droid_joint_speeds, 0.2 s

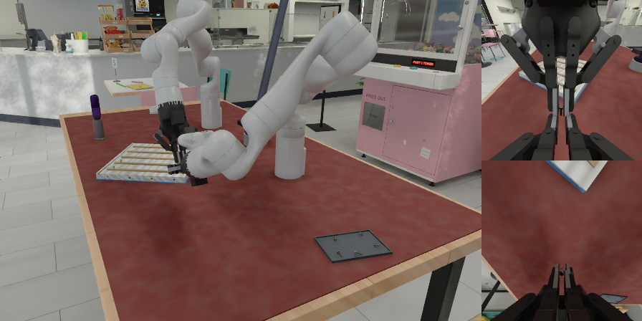R joints 60 58 14 52 -33 54 -129, 438 333 133, 0 42 -91, -100 0 0, 6. L joints -67 69 -47 97 -11 65 127, 437 361 106, 0 -91 -42, -100 0 0, 10. Camera 730 1251 489, -44 -82 -36, -88 47 0

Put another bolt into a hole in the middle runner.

[0.00, 0.00, 0.00, 0.00, 0.00, 0.00, 0.00, 1.00, 0.00, 0.00, 0.00, 0.00, 0.00, 0.00, 0.00, 0.80]
